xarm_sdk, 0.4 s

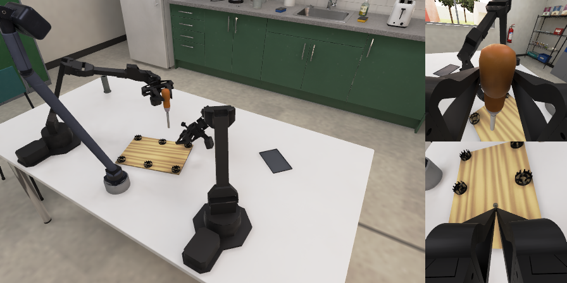R 299 -99 831, -33 63 -70, 94 31 -16, 2. L 332 -30 1028, -41 -90 -14, -91 41 2, 37. Camera -491 -757 1633, 68 40 -62, 52 -86 0
right.set_servo_cartesian([298.7, -98.7, 830.9, -167.3, -43.9, 99.4])
right.set_gripper_position(21)
left.set_servo_cartesian([332.0, -30.2, 1028.5, 170.3, -81.9, -104.9])
left.set_gripper_position(471)

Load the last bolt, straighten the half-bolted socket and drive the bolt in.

right.set_servo_cartesian([281.2, -43.8, 862.2, -170.7, -59.7, 98.8])
right.set_gripper_position(0)
left.set_servo_cartesian([293.2, 18.5, 1078.4, 173.9, -82.8, -121.4])
left.set_gripper_position(407)
